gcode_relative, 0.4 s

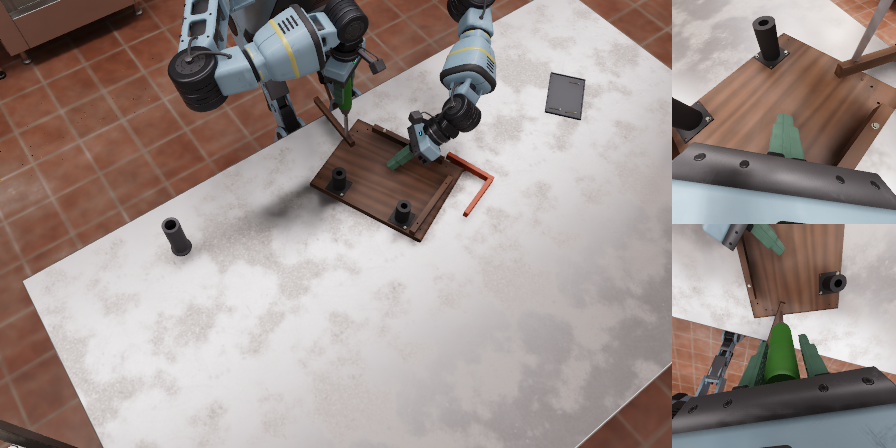R 410 -150 969, -1 1 -100, 48 -87 -1, 41. L 546 -96 792, -23 -71 -66, -81 52 -27, 0. Base. Camera 1117 -696 1961, -39 29 -88, 59 81 1

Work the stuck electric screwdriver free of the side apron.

T1 G91 G1 X3.5 Y0.1 Z-0.3 A0.2 B0.0 C15.8 S40.1
T2 G91 G1 X0.0 Y0.0 Z0.0 A0.0 B0.0 C0.0 S0.2
